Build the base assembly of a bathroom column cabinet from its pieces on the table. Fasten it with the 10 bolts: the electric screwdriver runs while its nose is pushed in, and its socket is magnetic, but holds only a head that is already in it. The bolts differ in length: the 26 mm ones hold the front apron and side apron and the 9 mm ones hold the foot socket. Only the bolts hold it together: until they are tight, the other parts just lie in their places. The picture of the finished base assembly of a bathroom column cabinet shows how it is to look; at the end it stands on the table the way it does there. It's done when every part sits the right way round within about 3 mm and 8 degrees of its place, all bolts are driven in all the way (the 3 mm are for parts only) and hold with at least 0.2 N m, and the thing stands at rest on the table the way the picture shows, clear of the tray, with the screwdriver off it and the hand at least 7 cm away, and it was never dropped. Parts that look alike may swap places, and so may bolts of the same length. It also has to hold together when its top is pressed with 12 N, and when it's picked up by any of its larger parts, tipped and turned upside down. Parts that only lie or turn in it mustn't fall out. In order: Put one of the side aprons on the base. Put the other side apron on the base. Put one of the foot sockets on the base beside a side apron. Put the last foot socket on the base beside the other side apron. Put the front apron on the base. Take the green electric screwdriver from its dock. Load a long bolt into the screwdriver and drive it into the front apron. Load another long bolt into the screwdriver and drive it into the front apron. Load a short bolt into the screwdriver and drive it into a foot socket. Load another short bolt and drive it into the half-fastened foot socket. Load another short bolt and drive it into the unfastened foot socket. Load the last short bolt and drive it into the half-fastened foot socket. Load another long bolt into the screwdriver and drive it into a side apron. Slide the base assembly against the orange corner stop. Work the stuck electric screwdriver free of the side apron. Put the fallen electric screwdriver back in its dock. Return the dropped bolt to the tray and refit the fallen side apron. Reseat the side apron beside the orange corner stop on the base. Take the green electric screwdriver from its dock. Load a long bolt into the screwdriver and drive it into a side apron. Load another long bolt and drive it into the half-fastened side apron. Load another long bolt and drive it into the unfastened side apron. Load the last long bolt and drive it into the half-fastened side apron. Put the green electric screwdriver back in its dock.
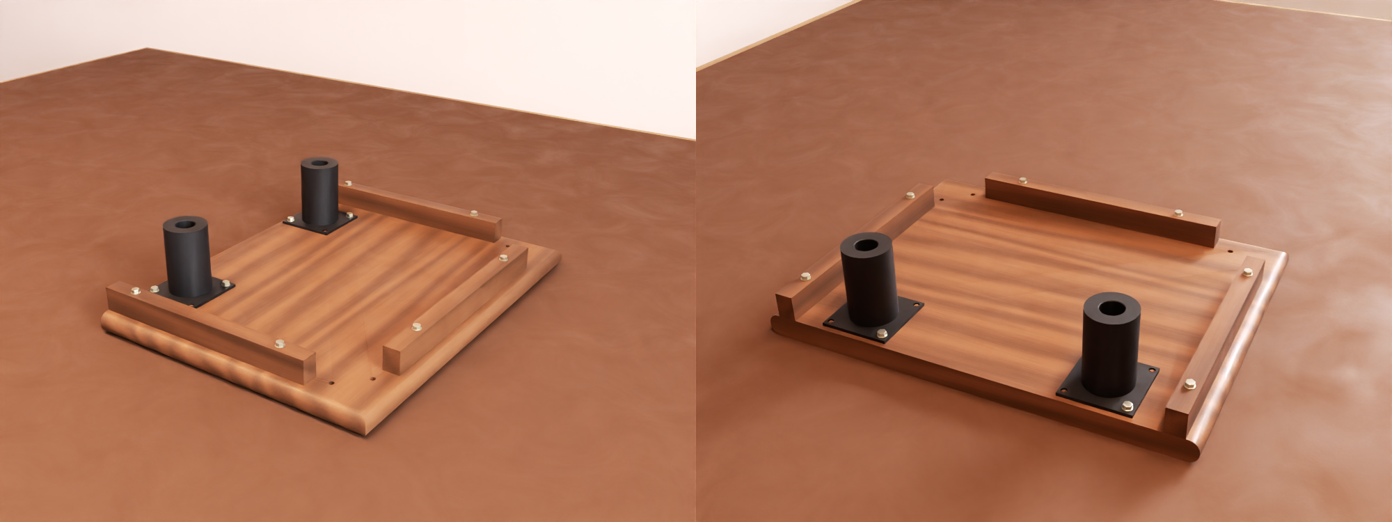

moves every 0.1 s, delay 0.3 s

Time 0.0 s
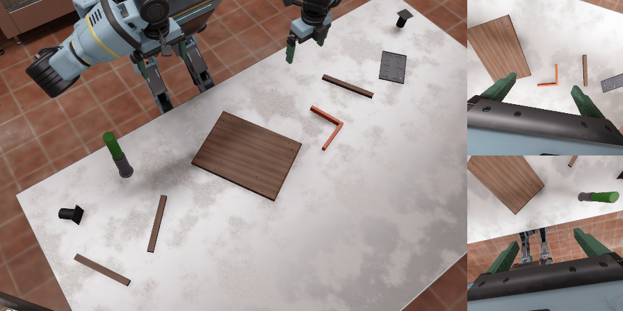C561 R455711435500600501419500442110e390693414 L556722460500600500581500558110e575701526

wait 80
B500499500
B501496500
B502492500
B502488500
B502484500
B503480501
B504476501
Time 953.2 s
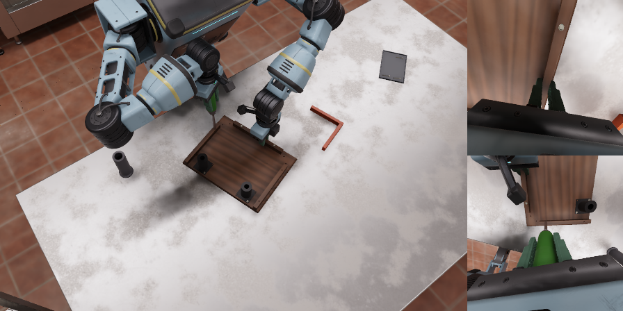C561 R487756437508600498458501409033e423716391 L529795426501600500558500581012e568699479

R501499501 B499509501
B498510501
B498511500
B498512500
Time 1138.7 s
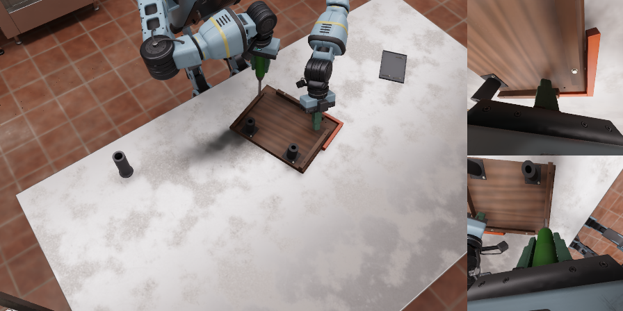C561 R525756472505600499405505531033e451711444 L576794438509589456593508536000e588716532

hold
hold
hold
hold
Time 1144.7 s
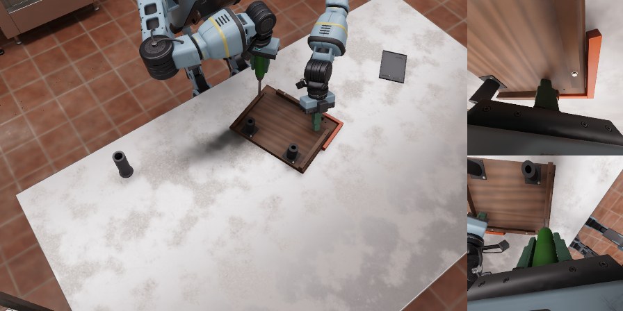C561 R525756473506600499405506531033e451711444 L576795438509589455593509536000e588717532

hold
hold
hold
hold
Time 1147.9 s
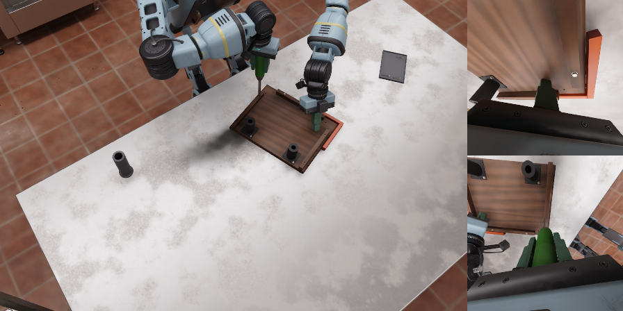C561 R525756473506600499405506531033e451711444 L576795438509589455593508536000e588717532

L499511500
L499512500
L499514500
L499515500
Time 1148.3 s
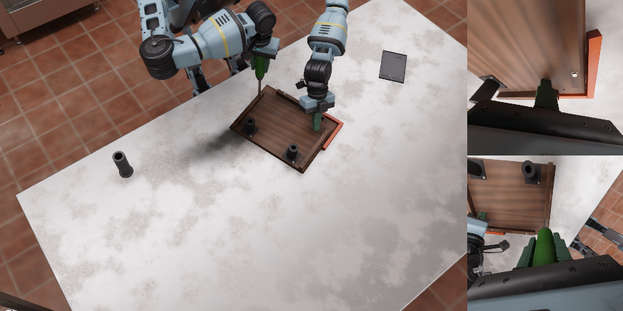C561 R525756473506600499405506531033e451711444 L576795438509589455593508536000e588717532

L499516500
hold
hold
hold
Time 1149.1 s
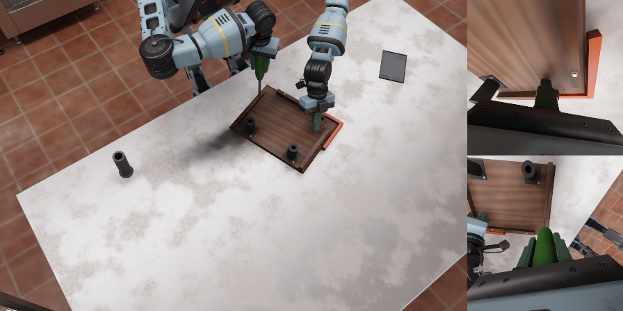C561 R525756473506600499405506531033e451711444 L576795438510589455593508536000e587717532

hold
hold
hold
hold
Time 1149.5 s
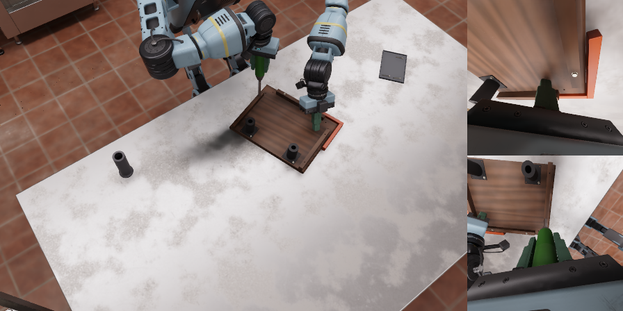C561 R525756473506600499405506531033e451711444 L576795438510589455593508536000e587717532

hold
hold
hold
hold
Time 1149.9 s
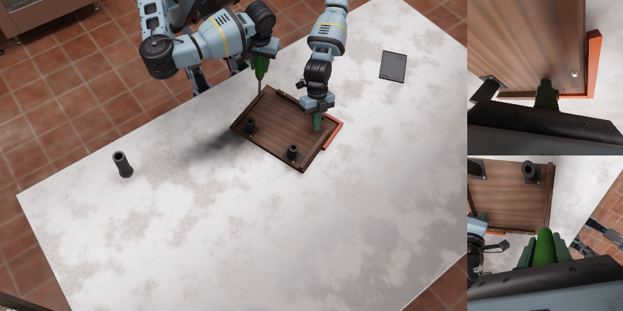C561 R525756473506600499405506531033e451711444 L576795438510589455593508536000e587717532

hold
hold
L499517500
L499518499
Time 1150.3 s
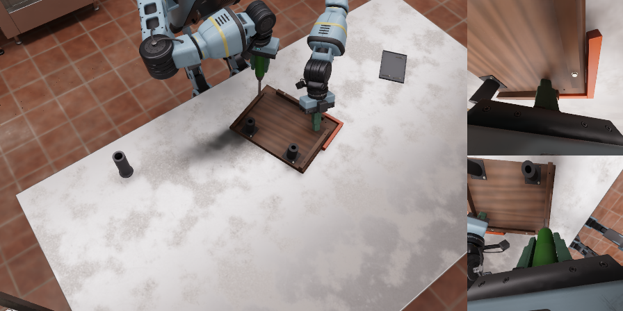C561 R525756473506600499405506531033e451711444 L576795438510589455593508536000e587717532

L499519499
L499521499
hold
hold
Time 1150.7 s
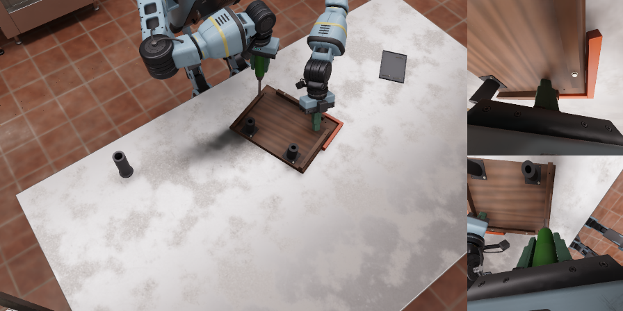C561 R525756473506600499405506531033e451711444 L576795438510589455593508536000e587717532

hold
hold
hold
hold
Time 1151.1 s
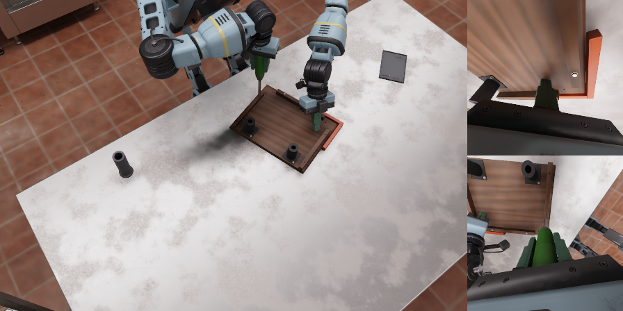C561 R525756473506600499405506531033e451711444 L576795438510589454593508536000e587717532

hold
hold
hold
hold
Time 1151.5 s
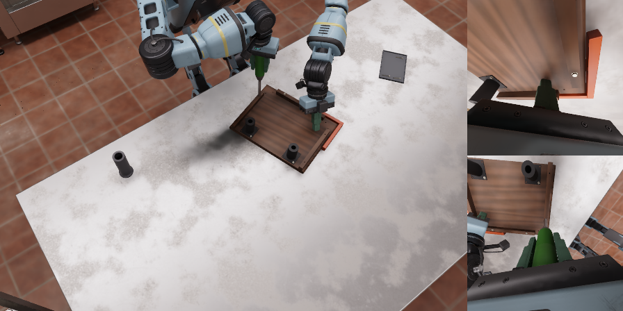C561 R525756473506600499405506531033e451711444 L576795438510589455593508536000e587717532

hold
hold
hold
hold
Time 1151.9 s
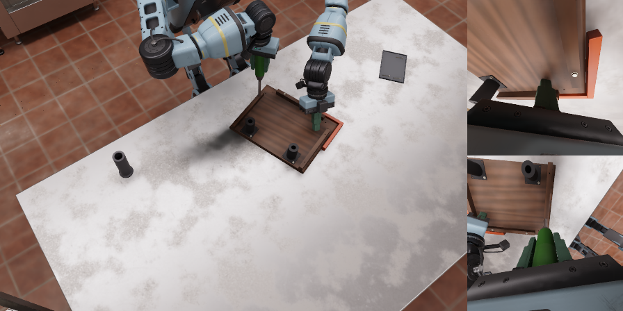C561 R525756473506600499405506531033e451711444 L576795438510589455593508536000e587717532

hold
hold
hold
hold
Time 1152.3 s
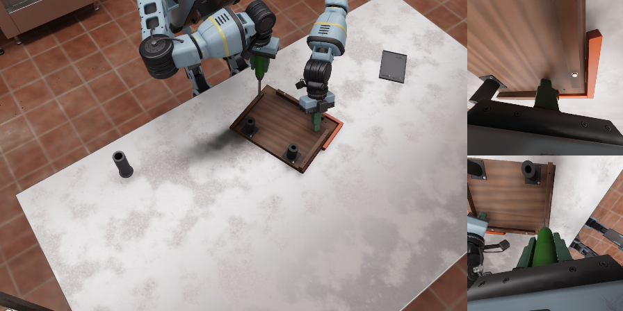C561 R525756473506600499405506531033e451711444 L576795438510589455593508536000e587717532

L499522499
L499523500
L499524500
L499525500
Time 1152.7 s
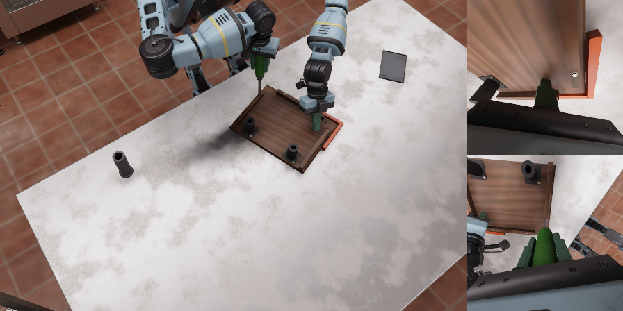C561 R525756473506600499405506531033e451711444 L576795438510589455593508536000e587717532

L499526500
hold
hold
hold
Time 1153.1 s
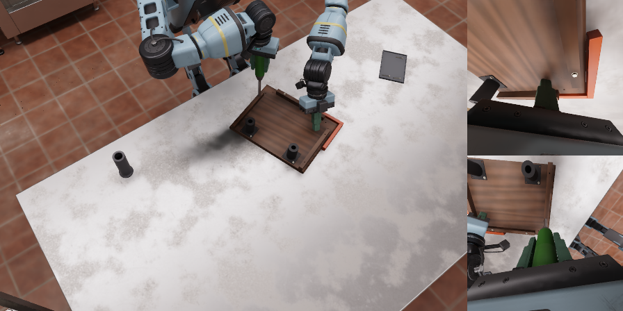C561 R525756473506600498405506531033e451711444 L576795438510588454593508536000e587717532

hold
hold
hold
hold
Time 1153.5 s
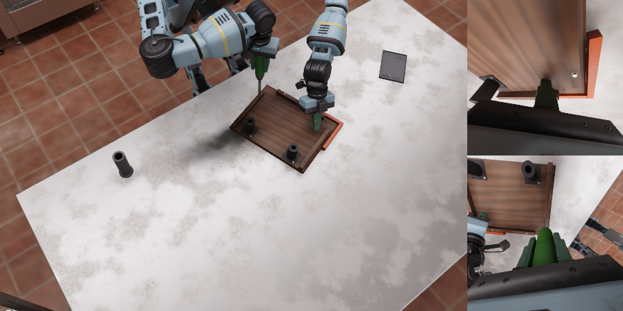C561 R525756473506600498405506531033e451711444 L576795438510588454593508536000e587717532

hold
hold
R501500498
hold
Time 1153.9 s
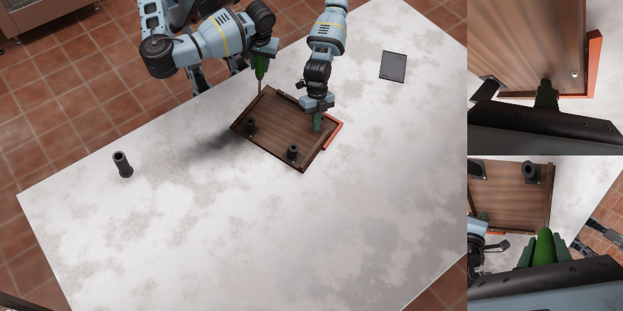C561 R525756473506600498405506531033e451711444 L576795438510588454593508536000e587717532

hold
hold
hold
hold
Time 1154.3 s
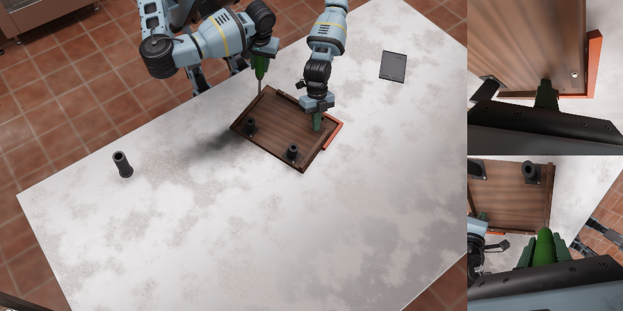C561 R525756473506600498405506531033e451711444 L576795438510588454593508536000e587717532

hold
hold
hold
L499527500
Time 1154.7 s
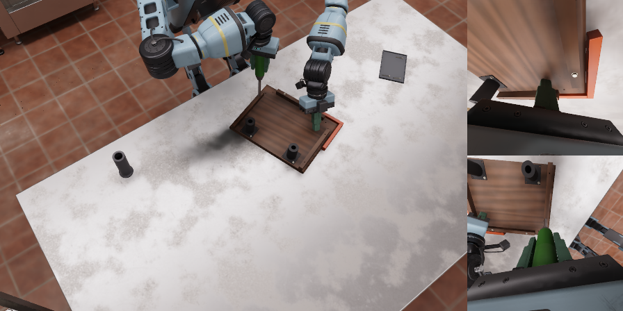C561 R525756473506600498405506531033e451711444 L576795438510588454593508536000e587717532

hold
L499528499
hold
hold
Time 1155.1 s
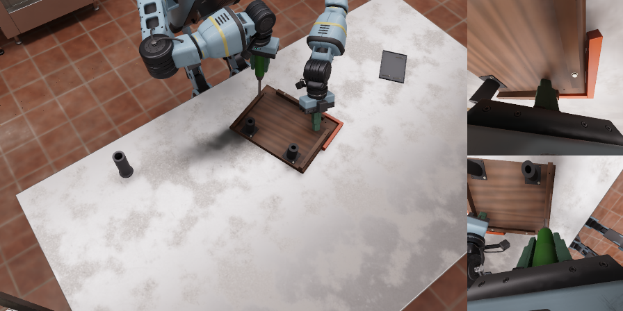C561 R525756473506600498405506531033e451711444 L576795438510588454593508536000e587717532

hold
hold
hold
hold
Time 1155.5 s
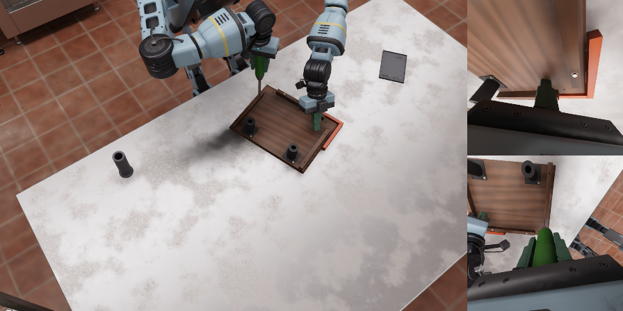C561 R525756473506600498405506531033e451711444 L576795438510588454593508536000e587717532

hold
hold
hold
hold
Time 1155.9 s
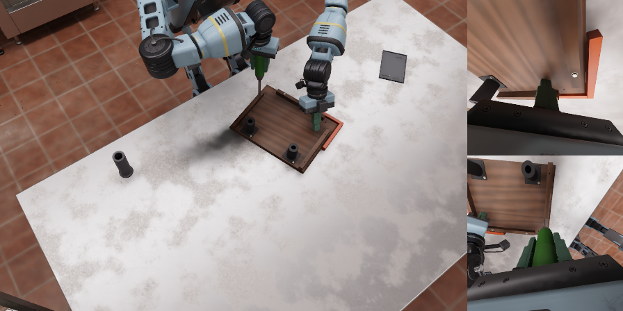C561 R525756473506600498405506531033e451711444 L576795438510588454593508536000e587717532

hold
hold
hold
hold
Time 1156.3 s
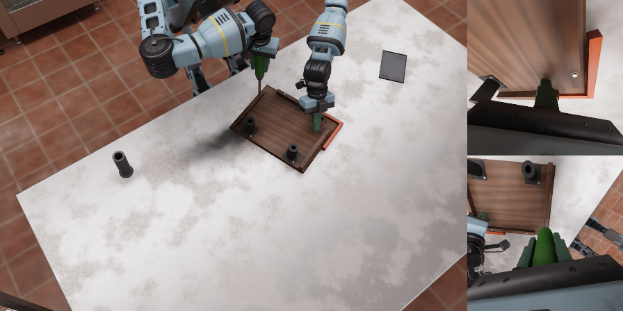C561 R525756473506600498405506531033e451711444 L576795438510588454593508536000e587717532

hold
hold
hold
hold
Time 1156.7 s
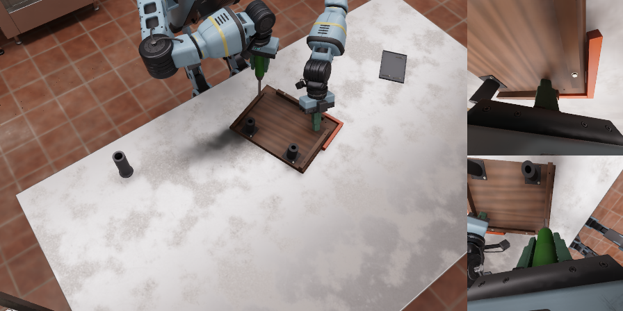C561 R525756473506600498405506531033e451711444 L576795438510588454593508536000e587717532

hold
hold
hold
hold
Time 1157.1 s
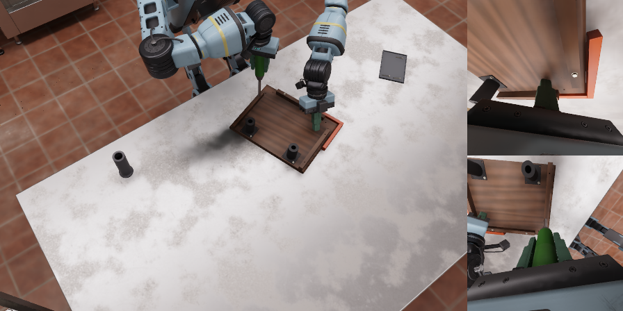C561 R525756473506600498405506531033e451711444 L576795438510588454593508536000e587717532

hold
hold
hold
hold
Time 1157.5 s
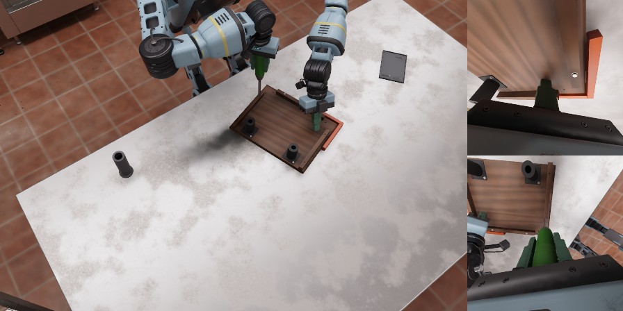C561 R525756473506600498405506531033e451711444 L576795438510588454593508536000e587717532

hold
hold
hold
hold
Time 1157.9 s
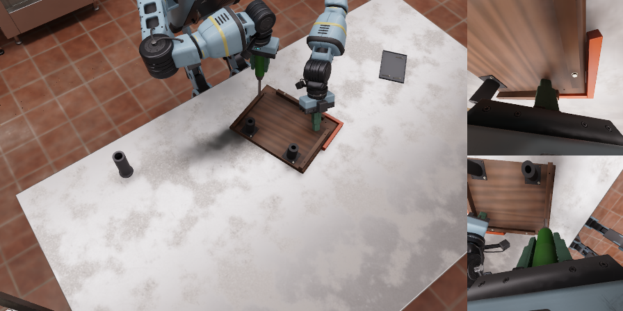C561 R525756473506600498405506531033e451711444 L576795438510588454593508536000e587717532

hold
hold
hold
hold
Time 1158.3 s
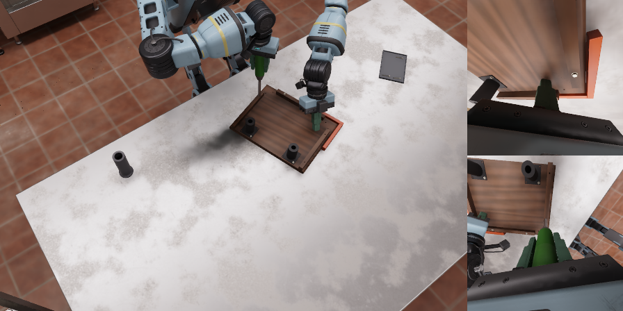C561 R525756473506600498405506531033e451711444 L576795438510588454593508536000e587717532

R501500498501500500500
R500500498501500499500
hold
R500501499501500499500
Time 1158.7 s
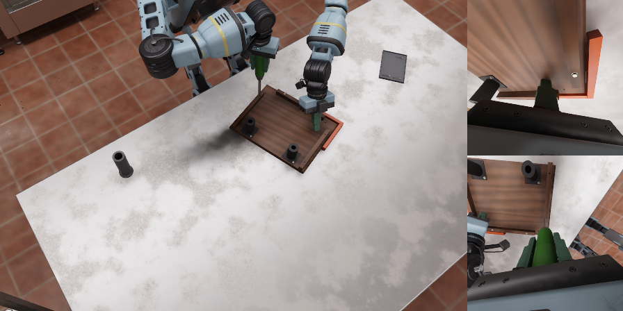C561 R525756473506600498405506531033e451711444 L576795438510588454593508536000e587717532

R499501499500500498500
R499501499
R499501499
hold
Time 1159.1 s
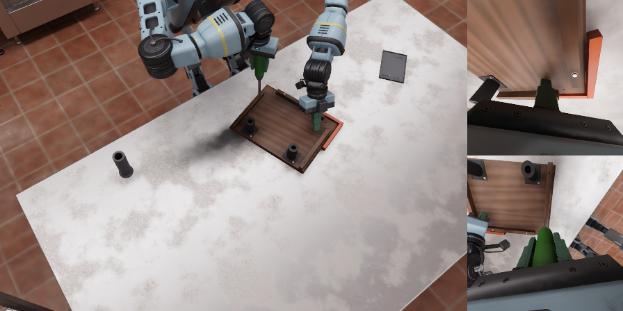C561 R524756473507600498405507532033e450711444 L576795438510588454593508536000e587717532

hold
R500501499501499499500
hold
hold
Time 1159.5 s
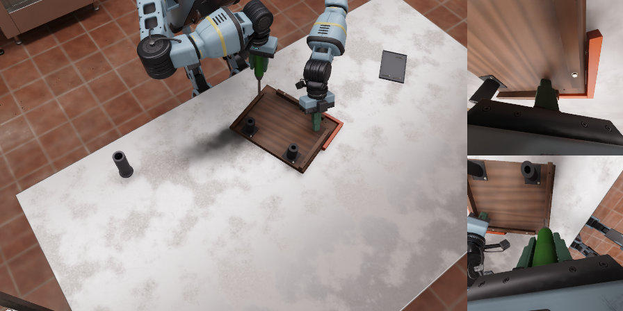C561 R524756473508600498406508532033e450711444 L576795438510588454593508536000e587717532

hold
hold
hold
hold
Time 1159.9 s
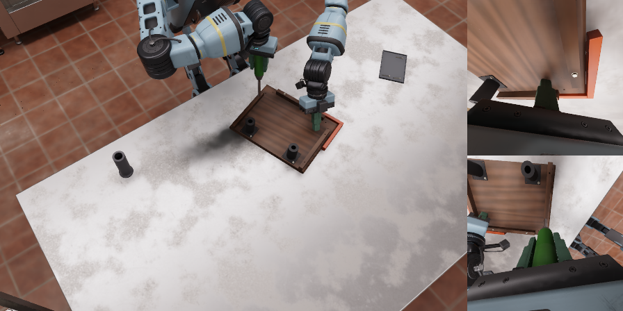C561 R524756473508600498405508531033e450712444 L576795438510588454593508536000e587717532

hold
hold
hold
hold
